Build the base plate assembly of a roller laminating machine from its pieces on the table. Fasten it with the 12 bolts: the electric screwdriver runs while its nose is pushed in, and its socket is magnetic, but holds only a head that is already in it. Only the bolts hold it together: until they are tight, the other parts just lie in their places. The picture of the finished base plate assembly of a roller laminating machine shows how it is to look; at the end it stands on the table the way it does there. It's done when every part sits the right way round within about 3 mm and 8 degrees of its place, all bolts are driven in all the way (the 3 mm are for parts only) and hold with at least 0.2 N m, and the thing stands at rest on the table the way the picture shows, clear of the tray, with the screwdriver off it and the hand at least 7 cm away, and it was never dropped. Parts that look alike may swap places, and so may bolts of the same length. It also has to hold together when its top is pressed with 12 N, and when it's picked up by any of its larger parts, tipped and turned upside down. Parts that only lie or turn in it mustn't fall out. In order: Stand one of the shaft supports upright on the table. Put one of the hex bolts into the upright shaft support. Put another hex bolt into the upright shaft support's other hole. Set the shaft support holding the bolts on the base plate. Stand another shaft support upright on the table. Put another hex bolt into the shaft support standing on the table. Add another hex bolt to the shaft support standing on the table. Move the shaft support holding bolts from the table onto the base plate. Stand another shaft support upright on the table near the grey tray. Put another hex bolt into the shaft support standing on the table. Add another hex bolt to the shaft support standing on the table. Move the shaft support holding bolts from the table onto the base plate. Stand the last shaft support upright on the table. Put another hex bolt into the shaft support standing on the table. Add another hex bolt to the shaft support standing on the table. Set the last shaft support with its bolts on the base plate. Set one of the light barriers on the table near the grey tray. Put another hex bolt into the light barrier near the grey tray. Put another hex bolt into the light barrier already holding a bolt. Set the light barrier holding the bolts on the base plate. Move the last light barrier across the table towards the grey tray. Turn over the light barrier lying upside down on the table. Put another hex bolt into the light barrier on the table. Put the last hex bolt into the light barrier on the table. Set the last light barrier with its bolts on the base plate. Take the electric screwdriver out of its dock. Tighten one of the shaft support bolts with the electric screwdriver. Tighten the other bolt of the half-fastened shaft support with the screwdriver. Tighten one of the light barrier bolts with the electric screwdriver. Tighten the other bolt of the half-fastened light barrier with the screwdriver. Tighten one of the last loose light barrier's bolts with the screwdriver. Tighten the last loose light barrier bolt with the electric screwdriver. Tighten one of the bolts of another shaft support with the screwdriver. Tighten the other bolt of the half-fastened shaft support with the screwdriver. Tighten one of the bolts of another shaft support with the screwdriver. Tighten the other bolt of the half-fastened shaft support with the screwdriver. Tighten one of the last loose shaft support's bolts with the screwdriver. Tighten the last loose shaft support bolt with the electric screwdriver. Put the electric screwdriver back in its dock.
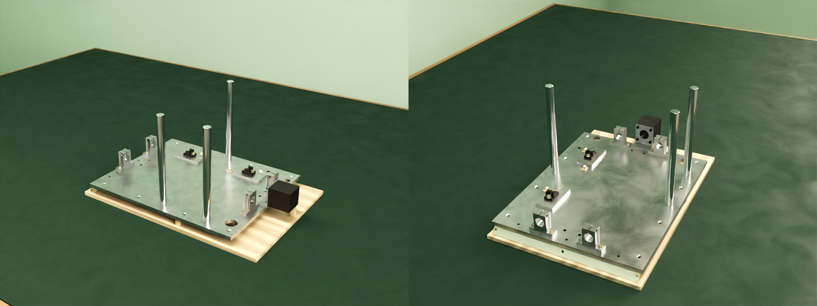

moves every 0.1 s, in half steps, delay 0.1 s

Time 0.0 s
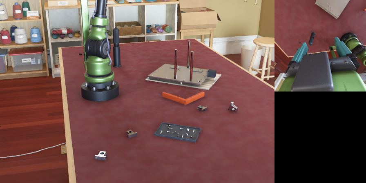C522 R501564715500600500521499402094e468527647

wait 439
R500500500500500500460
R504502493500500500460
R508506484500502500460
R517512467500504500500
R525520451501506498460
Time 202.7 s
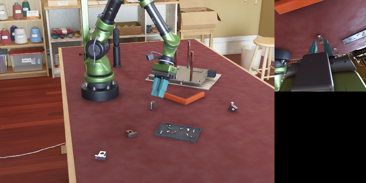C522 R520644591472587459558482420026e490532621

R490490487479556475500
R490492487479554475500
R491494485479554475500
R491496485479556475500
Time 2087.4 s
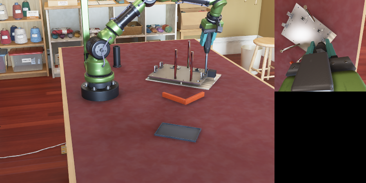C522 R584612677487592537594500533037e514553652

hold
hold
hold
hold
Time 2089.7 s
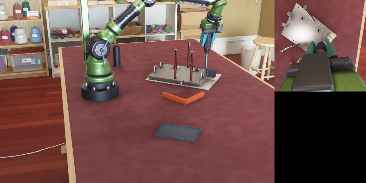C522 R584612677487592537594500533037e514553652

R500484500
R499482502
R499482502
R499480502
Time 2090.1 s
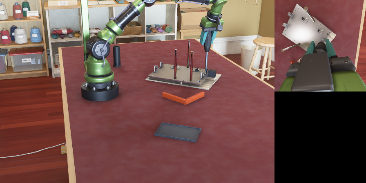C522 R584609678487592537594500533037e514552651

R497478503
R496480502
hold
hold
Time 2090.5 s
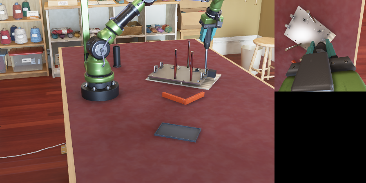C522 R584606678488592537594499533037e513551651

R500498500
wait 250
R500500500
R501502498
R501506496
R501510496
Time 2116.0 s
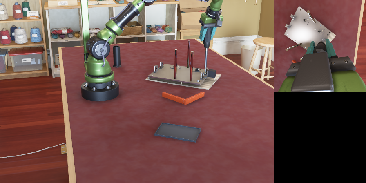C522 R584606678487592537594500533037e513551651

R500514497
R500518500
R502518501
R502512501
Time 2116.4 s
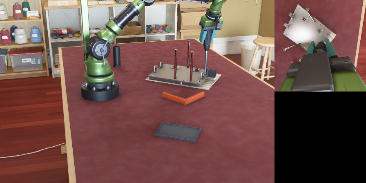C522 R584610677487592537594500533037e514552652

R502506501
R502504501
hold
R500502500
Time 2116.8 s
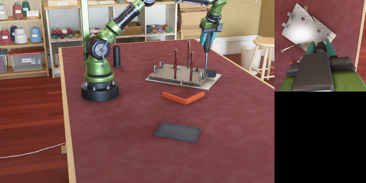C522 R584612678487592537594500533037e514552652

R500504500
hold
R502500501
hold
